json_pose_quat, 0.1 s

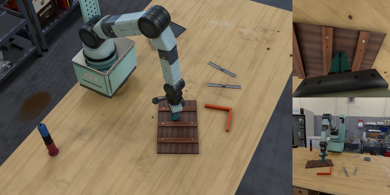R 410 -51 22, 0 0 -100, -70 71 0, 6. Camera 917 -1001 1465, -37 53 -77, 86 51 -6
{"arm": {"position": [0.410, -0.051, 0.022], "rotation": [0.001, 0.381, -0.925, 0.000], "gripper": 0.006}}

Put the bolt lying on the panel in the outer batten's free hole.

{"arm": {"gripper": 0.003}}
